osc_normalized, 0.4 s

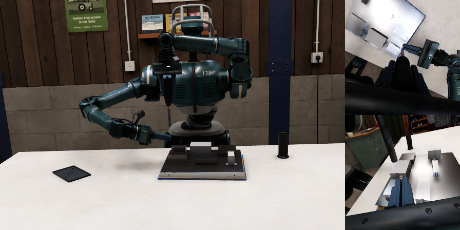R 385 -111 875, -25 93 -27, 97 26 0, 2. L 380 -100 1062, 0 0 -100, 29 -96 0, 33. Base. Camera 1792 35 1279, -97 -8 -21, -8 100 -5

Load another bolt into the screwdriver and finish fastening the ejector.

[-0.004, -0.004, 0.057, 0.000, 0.001, 0.021, 1.00, 0.000, 0.000, 0.000, 0.000, 0.000, 0.000, 0.72, 0.000, 0.000, 0.000]
